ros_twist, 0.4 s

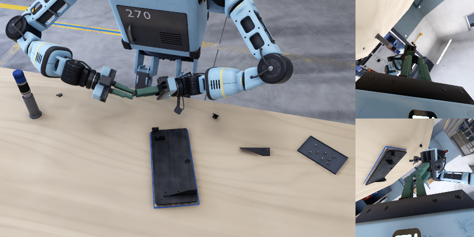R 360 -13 156, -9 93 -36, -91 7 41, 9. L 352 18 161, 56 -82 13, 39 40 83, 18. Base. Camera 1184 347 959, -67 -15 -72, -23 97 1

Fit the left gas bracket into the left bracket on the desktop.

right_twist: {linear: {x: 0.000, y: 0.000, z: 0.000}, angular: {x: 0.00, y: 0.00, z: 0.00}}
right_gripper: {position: 0.009}
left_twist: {linear: {x: 0.000, y: 0.000, z: 0.000}, angular: {x: 0.00, y: 0.00, z: 0.00}}
left_gripper: {position: 0.026}
cmd_vel: {linear: {x: 0.000, y: 0.000}, angular: {z: 0.000}}
